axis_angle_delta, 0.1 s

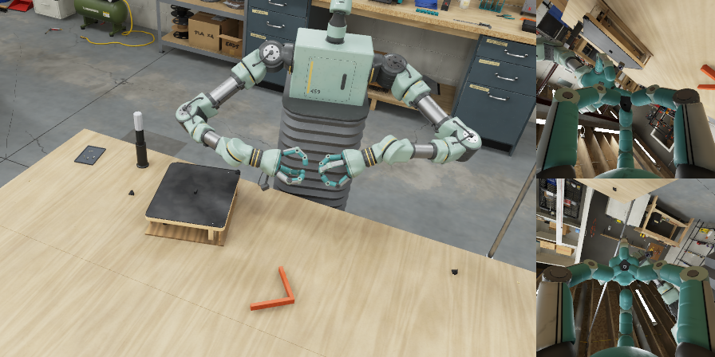R 433 -47 227, 5 99 -13, -98 7 17, 34, tips 0 -25 132, 21 13 133, -21 13 133. L 435 -2 226, 14 -89 -44, 32 46 -83, 15, tips 0 16 131, 14 -6 131, -12 -7 131. Base. Camera 1699 -101 1162, -79 -4 -61, -11 99 8

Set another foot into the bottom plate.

right position: 0.0 0.3 0.1; rotation: -0.32 -0.95 0.01 0.4; gripper: 3.4; thumb: 0.0 0.0 0.0; index: 0.0 0.0 0.0; middle: 0.0 0.0 0.0
left position: 0.0 0.0 0.0; gripper: 0.0; thumb: 0.0 -0.5 -0.4; index: -0.3 0.2 -0.1; middle: 0.1 0.2 -0.1
base: 0.0 0.0 0.0
